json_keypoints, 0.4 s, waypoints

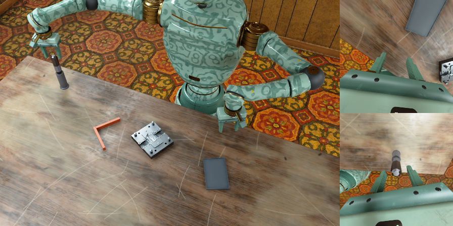R 416 -627 213, -1 0 -100, 29 -96 0, 56. L 427 260 122, 0 -1 -100, 51 -86 1, 56. Base. Camera 1304 407 1279, -57 -27 -77, -41 91 -2
{"right": {"points": [416.8, -626.9, 333.3, 404.6, -590.9, 213.4, 426.5, -663.4, 213.3]}, "left": {"points": [426.7, 260.7, 242.1, 446.0, 227.3, 122.3, 407.6, 292.4, 121.8]}, "base": [0.0, 0.0, 0.000]}

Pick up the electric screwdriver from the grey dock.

{"right": {"points": [414.6, -626.7, 279.8, 401.2, -591.9, 159.6, 427.6, -662.9, 160.0]}, "left": {"points": [426.7, 260.8, 242.0, 446.0, 227.4, 122.3, 407.7, 292.5, 121.8]}, "base": [-0.1, -0.2, 0.000]}
